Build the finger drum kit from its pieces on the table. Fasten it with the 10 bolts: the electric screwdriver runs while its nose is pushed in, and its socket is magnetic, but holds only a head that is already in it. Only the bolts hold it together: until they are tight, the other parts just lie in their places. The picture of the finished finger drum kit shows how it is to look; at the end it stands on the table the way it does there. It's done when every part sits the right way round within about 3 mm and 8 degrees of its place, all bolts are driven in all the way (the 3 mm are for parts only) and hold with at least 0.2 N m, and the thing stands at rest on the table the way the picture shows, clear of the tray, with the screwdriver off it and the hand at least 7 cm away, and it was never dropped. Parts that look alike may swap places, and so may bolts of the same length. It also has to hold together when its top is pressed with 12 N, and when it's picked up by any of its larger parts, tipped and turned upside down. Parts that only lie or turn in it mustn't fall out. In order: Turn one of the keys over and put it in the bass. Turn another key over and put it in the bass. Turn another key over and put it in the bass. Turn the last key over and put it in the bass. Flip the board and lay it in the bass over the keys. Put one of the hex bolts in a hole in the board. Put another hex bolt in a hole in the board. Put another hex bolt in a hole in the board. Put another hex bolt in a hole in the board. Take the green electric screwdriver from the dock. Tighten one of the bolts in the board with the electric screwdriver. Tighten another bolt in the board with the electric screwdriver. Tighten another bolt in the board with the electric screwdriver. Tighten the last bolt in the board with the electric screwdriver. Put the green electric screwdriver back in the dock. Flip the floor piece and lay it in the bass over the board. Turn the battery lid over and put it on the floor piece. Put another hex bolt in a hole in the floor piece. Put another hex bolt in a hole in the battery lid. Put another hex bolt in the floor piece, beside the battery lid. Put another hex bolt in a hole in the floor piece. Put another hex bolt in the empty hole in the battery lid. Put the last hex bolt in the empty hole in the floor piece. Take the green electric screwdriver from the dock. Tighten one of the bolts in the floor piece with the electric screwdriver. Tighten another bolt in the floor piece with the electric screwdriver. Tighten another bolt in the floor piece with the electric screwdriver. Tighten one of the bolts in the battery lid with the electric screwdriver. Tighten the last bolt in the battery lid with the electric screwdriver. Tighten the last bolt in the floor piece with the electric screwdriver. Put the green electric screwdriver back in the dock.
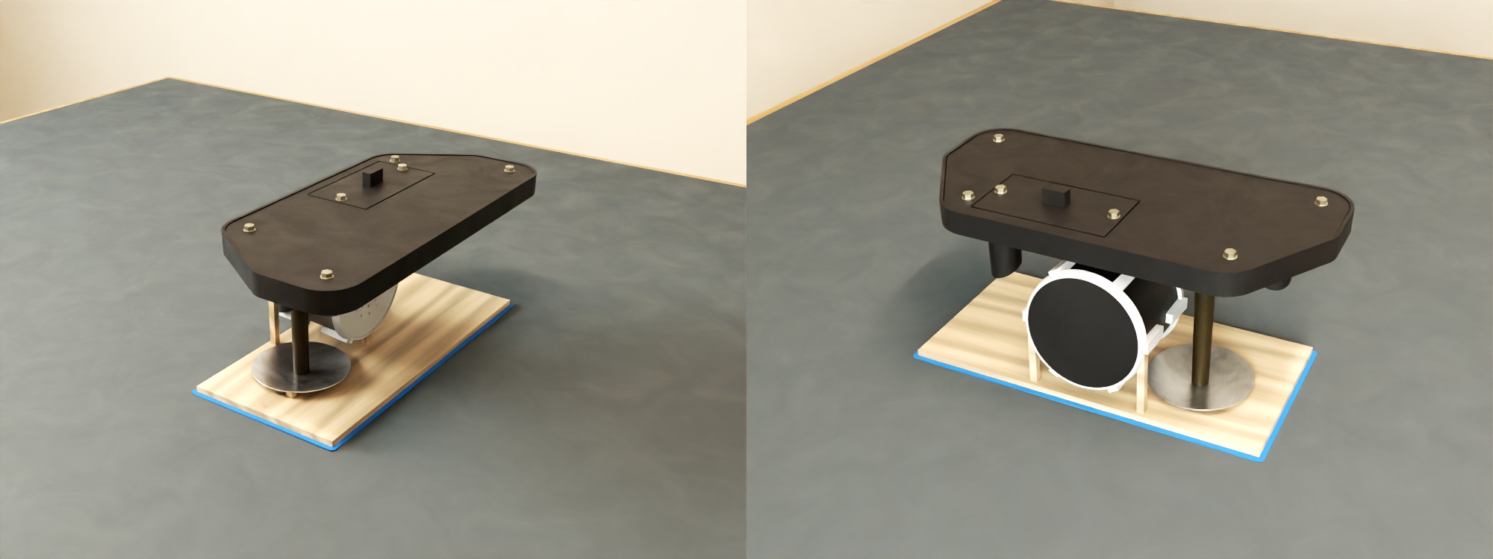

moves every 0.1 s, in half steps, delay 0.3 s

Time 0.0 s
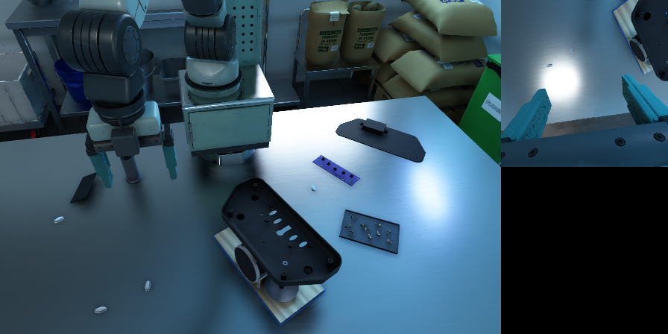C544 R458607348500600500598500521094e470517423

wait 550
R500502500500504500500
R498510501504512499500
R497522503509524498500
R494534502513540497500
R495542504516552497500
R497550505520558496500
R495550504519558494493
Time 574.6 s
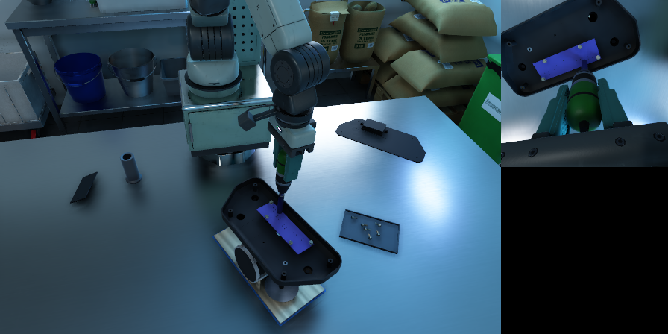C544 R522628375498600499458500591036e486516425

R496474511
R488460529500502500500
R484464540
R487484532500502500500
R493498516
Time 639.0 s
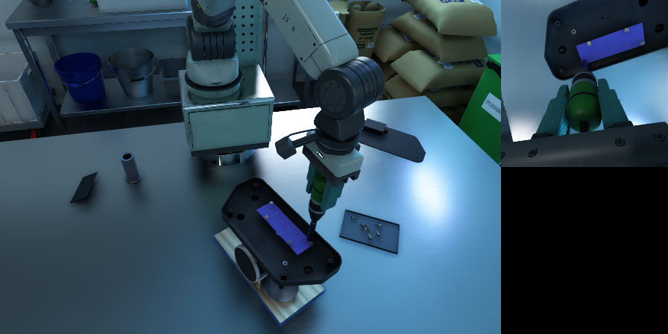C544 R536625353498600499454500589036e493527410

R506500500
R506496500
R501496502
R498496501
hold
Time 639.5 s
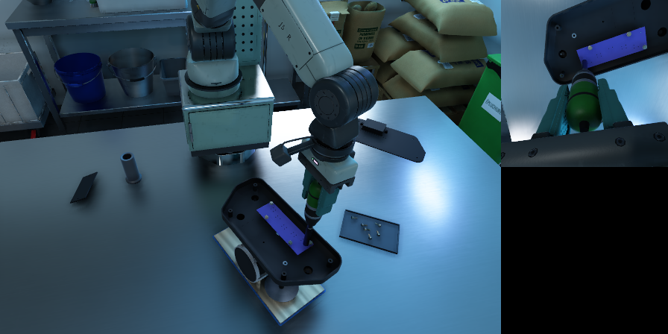C544 R535627352498600499454500589036e493528409

hold
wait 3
R500494500
R500488500
R504478502
R516470507
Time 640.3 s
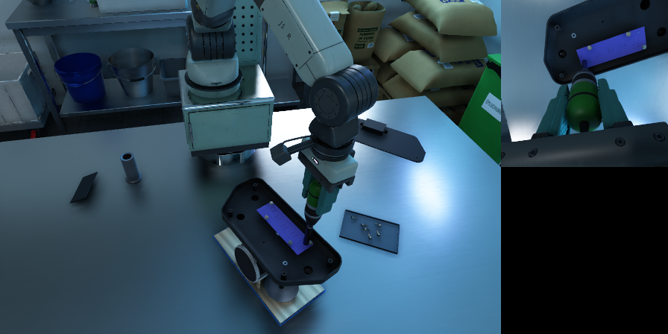C544 R535627353498600499454500589036e493528409

R522470510
R516488507
R508500504
R504504502
hold
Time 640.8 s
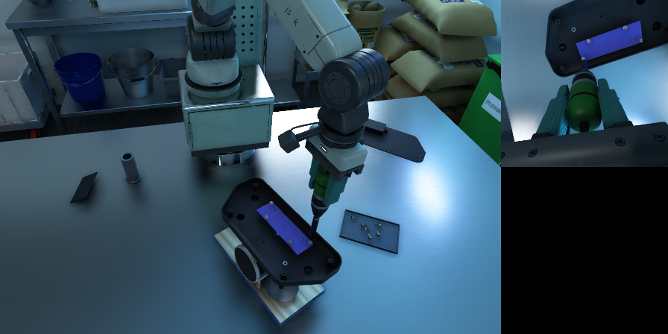C544 R538621354498600499454500589036e493526411

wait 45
R499498498
R493504495
R487514490
R484518487
R486514486
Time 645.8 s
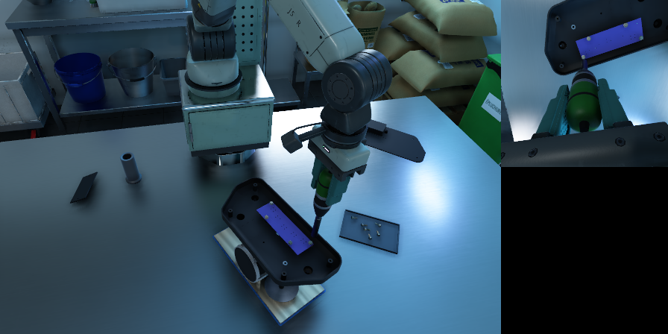C544 R539622354498600499454500589036e494526411

R489512491
R496508495
R501504502
R504500505
hold
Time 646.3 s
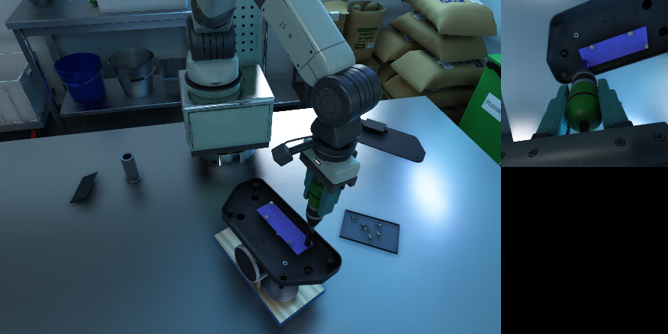C544 R535626351498600499454500589036e493528409

hold
R500496500502500499500
hold
hold
hold
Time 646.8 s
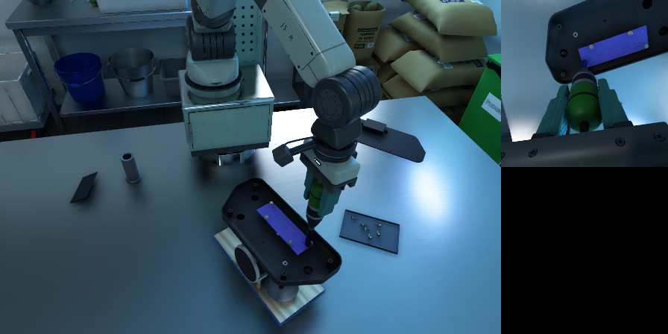C544 R536627352498600499454500589036e493528409

hold
hold
R500494500
R500488500
R505478503
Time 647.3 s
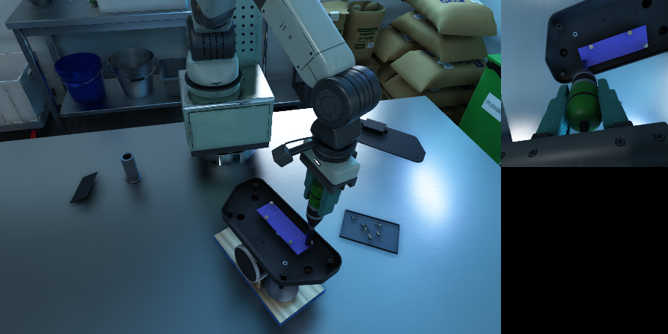C544 R536627352498600499454500589036e493528408

R513468512
R517472514
R513492510
R507504505
hold
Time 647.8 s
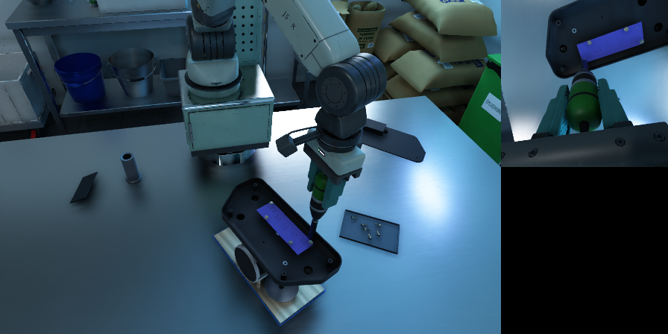C544 R537622353498600499454500589036e493527410

hold
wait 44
R499500498
R497506497
R496514495
R495518497
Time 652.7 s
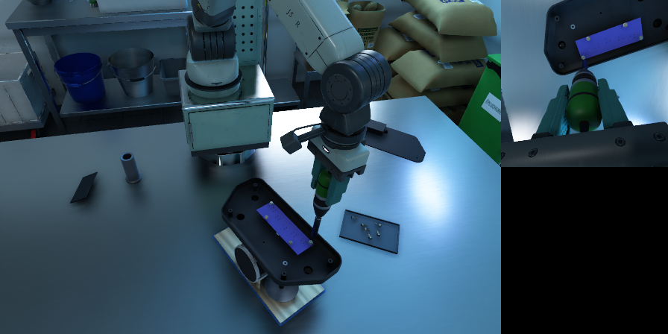C544 R539622354498600499454500589036e494526411

R495514497
R497506497
hold
hold
hold
